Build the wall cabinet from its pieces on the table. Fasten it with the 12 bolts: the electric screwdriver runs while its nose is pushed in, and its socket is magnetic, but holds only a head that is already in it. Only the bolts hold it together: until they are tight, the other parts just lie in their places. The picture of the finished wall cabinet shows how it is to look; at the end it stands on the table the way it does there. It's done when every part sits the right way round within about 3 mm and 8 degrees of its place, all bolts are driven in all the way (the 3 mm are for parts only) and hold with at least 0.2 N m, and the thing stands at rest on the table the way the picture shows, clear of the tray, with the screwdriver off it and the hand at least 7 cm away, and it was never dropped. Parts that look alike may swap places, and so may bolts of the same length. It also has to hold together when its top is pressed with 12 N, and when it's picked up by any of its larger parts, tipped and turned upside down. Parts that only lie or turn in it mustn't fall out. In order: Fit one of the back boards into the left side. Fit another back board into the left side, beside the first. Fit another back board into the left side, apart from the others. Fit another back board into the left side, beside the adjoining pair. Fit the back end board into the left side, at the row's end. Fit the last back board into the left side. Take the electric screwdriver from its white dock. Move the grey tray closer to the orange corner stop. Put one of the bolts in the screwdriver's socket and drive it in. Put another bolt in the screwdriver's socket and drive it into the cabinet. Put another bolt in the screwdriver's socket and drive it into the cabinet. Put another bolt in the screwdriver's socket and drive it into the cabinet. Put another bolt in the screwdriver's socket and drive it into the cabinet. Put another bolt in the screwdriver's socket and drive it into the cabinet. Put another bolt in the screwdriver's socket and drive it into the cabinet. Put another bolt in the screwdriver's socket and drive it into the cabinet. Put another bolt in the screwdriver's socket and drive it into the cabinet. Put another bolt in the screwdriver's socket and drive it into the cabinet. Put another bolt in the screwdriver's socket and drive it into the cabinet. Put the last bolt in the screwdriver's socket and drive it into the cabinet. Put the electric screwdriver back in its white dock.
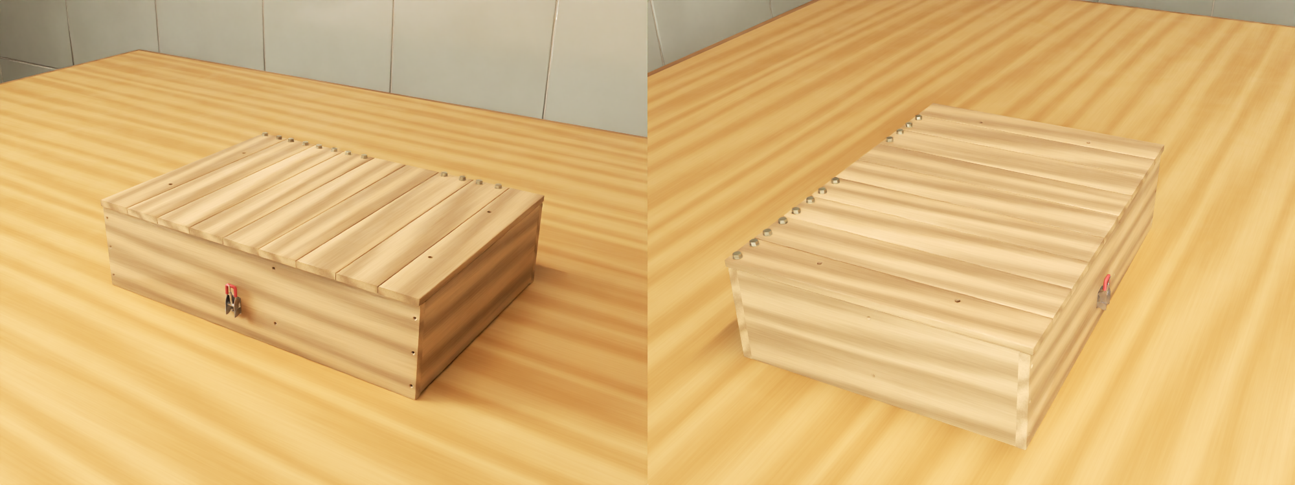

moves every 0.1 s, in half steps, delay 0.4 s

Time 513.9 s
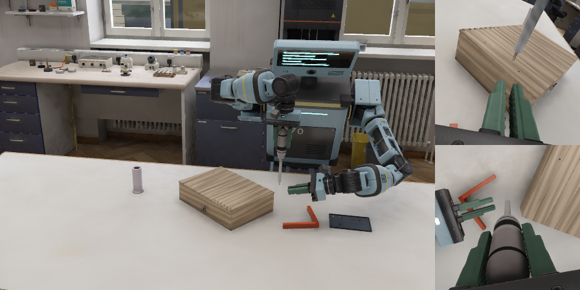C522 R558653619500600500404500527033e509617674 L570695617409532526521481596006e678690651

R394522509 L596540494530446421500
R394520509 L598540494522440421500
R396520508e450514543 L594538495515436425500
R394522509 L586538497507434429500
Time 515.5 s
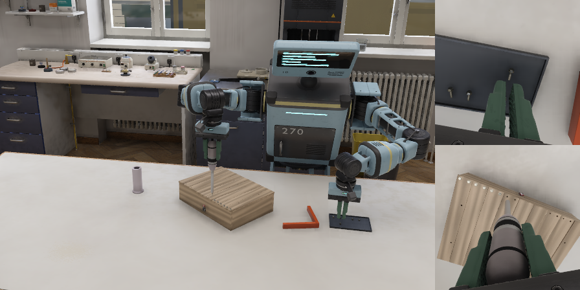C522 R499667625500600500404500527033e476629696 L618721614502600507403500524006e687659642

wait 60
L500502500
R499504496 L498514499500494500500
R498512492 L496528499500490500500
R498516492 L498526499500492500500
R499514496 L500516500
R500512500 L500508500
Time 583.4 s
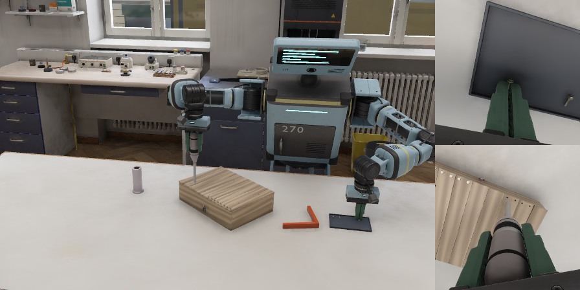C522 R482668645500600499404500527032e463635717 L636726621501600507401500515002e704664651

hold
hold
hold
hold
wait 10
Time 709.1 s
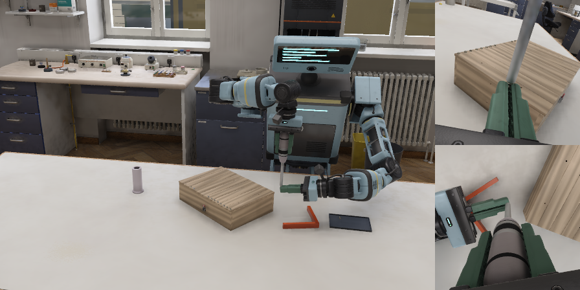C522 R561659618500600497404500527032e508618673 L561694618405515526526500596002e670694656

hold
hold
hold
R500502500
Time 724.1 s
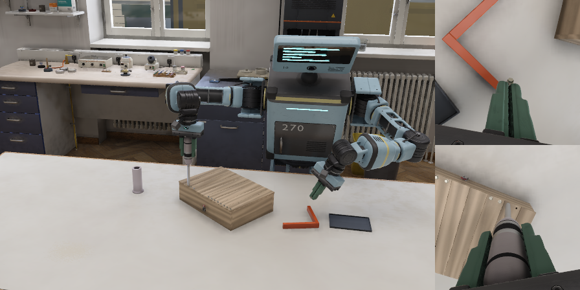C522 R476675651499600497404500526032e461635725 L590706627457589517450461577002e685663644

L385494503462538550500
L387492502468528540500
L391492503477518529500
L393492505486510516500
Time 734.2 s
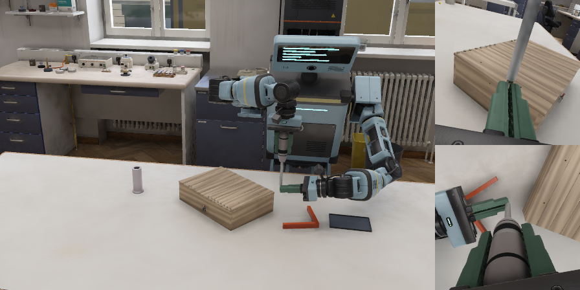C522 R561659619500600497404500527032e507618674 L561694619405516526526500597002e670694656

hold
hold
hold
hold
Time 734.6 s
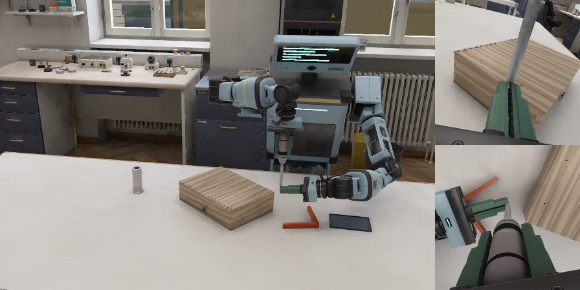C522 R561660619499600498404500527032e507619673 L561695619405516526526500597002e670694656

R502502501
R501500502
R500500500
R500502500
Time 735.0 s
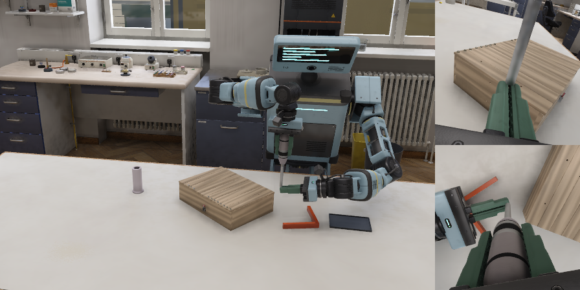C522 R561660619499600498404500527032e508619673 L561694619405516526526500597001e670694656

hold
hold
hold
hold
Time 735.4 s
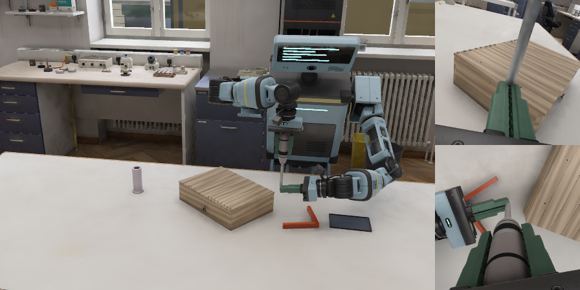C522 R561660619499600498404500527032e508619673 L561694619405516526526500596001e670694656

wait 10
L500498500500500500514
L500498500500500500512
hold
hold
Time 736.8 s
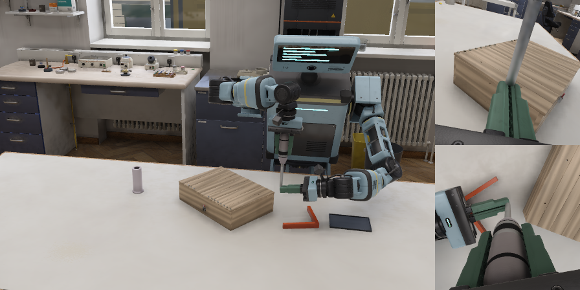C522 R561660619499600498404500527032e508619673 L561694619405516526526500596001e670694656

hold
hold
hold
hold
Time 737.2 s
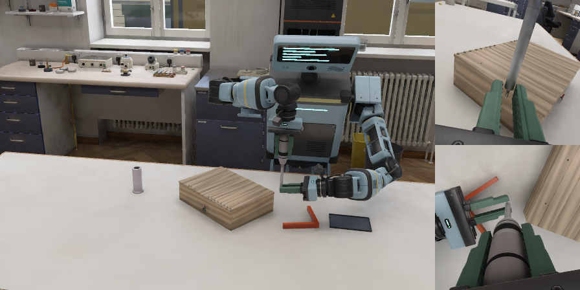C522 R561660619500600497404500527032e507619673 L561694619405516526526500596013e670694656

R500494500 L502500499
R500488500 L508498498
R499478502 L517496495
R493468504 L529494492
R480468510 L543490490
R453478519 L556482484
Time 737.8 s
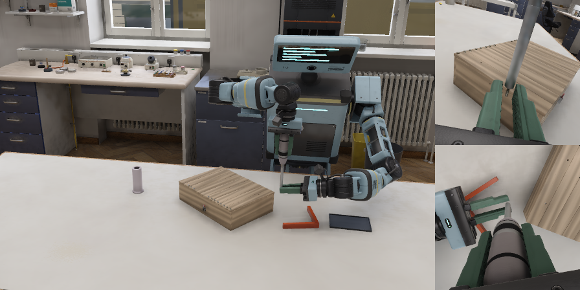C522 R561660619500600497404500527032e508619673 L561694619405516526526500596013e670694656

R428494531 L567474479
R406506536 L571464480
R397514541 L567464481
R395518542e420516562 L550474486
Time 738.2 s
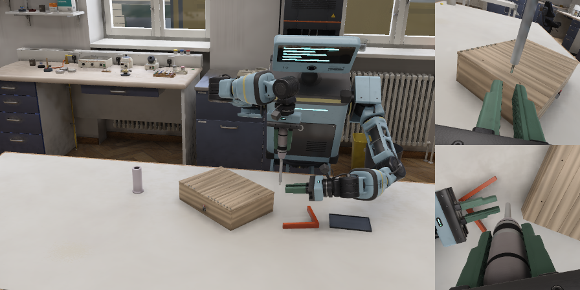C522 R559655620500600497404500527032e507616674 L567693617405516526526500597013e674693656

R396518543 L529484494
R395514542 L512492499
R395512542
R397516541
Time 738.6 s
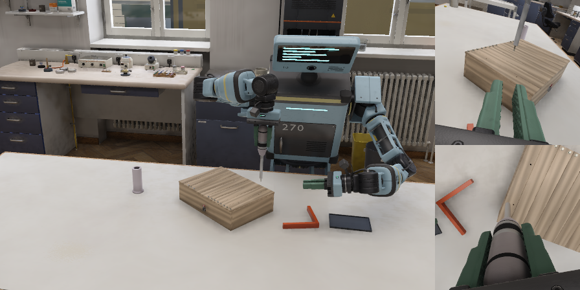C522 R541656627500600497404501527032e490619684 L582686613405516526526500597013e684690656

R395516542e449520572
R397516541
R398516543
R396516545
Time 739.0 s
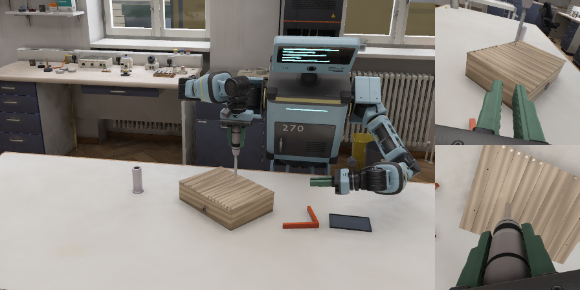C522 R518659637500600497404501527032e475624699 L586684612405516526526500597013e687690656

R402512544
R411512539
R429514530
R459514516
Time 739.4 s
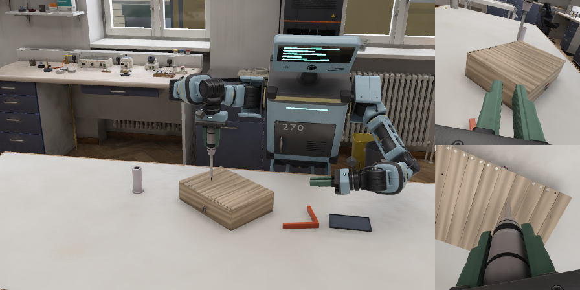C522 R495664646500600497404501526032e465629715 L586684612405516526526500596013e686689656

R483514507
R494510502
R498504501
L500500500
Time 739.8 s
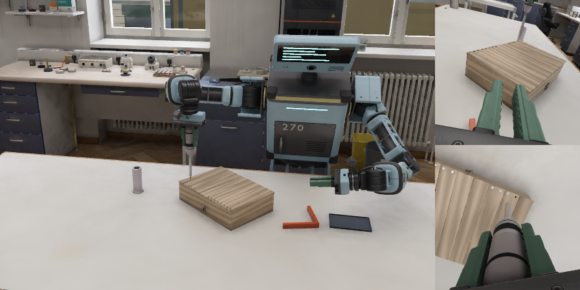C522 R476667655500600497404501526032e460634728 L586684612405516526526500596013e686689656

hold
hold
hold
hold
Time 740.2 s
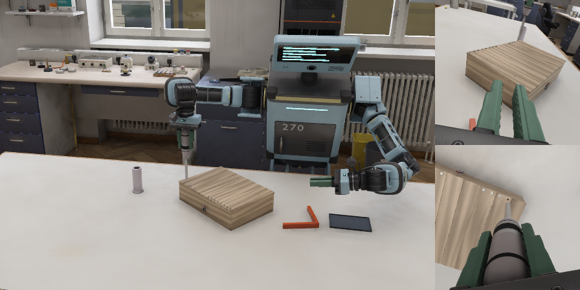C522 R474669655500600497404501526032e460635729 L586684612405516526526500596013e686689656

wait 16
R500500500
R499506496
R496514493
R498516492
R499512496
R500510500
R501510502
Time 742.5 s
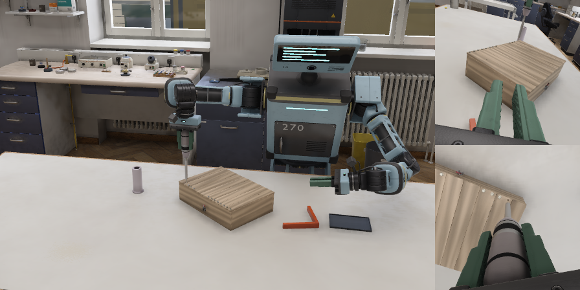C522 R474670655500600497404501526032e460635729 L586684612405516526526500596013e686689656

R500512500
R500514500
R500514500
hold
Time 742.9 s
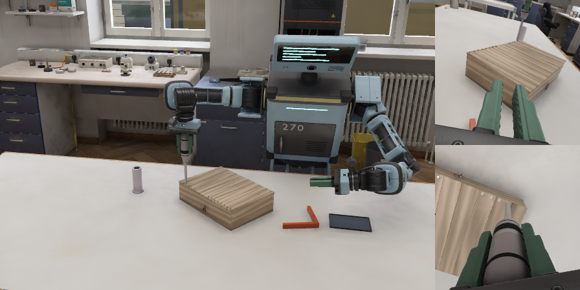C522 R473674654500600497404500527032e460636729 L586684612405516526526500596013e686689656

hold
hold
hold
hold
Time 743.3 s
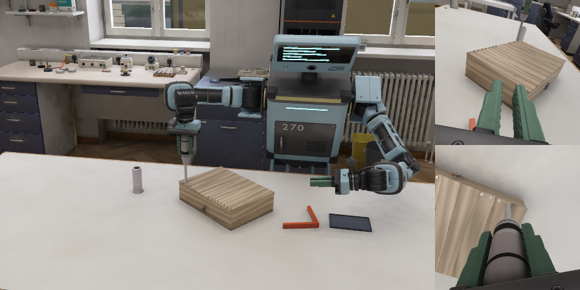C522 R473674654499600497404500527032e460636729 L586684612405516526526500596013e686689656

hold
hold
L488502501
L472506506499500496500
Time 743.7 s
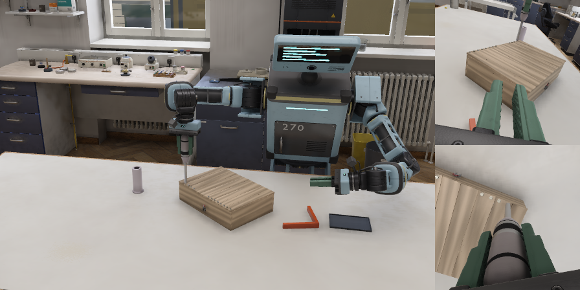C522 R473675654499600497404500527032e460636729 L586684612405516526526500596013e686689656

R499510498 L446512515498500492500
L420516524497500488500
R500510500 L404522527496500487500
R500510500 L400524528496500485500
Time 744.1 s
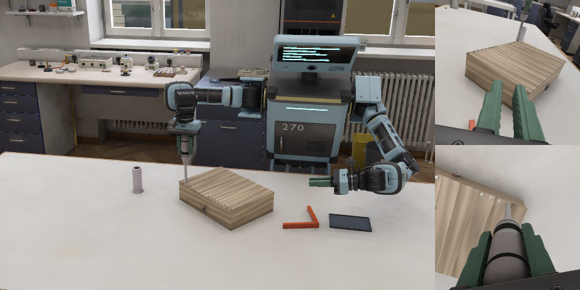C522 R473675654499600497404500527032e460636729 L584684612405516526526500596013e686689656

L400524528498500484500
R499510498 L402524529496500485500
R499512498 L402524529496498485500
L399522532496498485500
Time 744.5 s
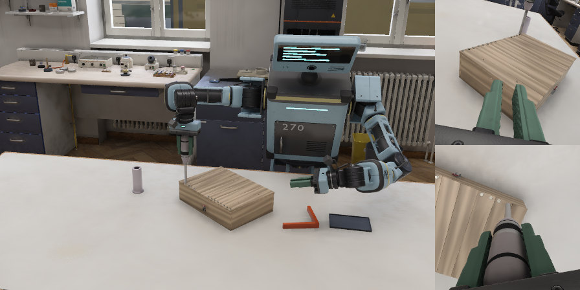C522 R473675654499600497404500526032e460636729 L567688617407525526527500596013e677688653

L398520528496500485500
R500512500 L399518524496500485500
L410520521496500485500
L426526516496498487500
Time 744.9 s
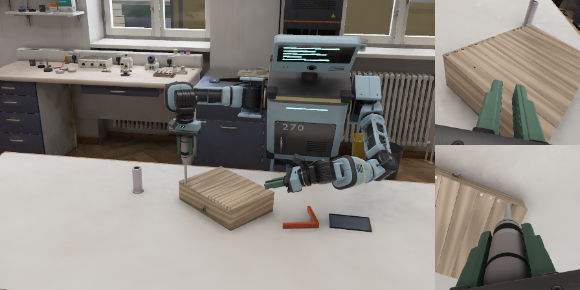C522 R473675654499600498404500527032e460637729 L545693624410536525527499596013e661685650

L451530510497498488500
L476530504498500492500
L492524502499500496500
L498518501
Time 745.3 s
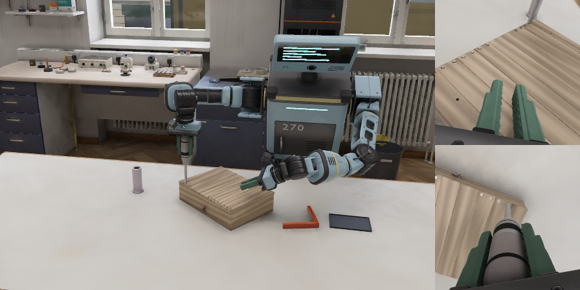C522 R473675654499600497404500527032e460637729 L525697630415547524527499596013e642679651

L498514501
L498512501
L498510501
L500512500
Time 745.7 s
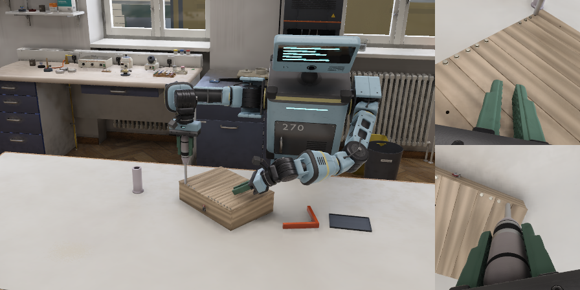C522 R473675654499600498404500527032e460637729 L520703631417551523527499596013e634677653

L500514500
hold
hold
hold
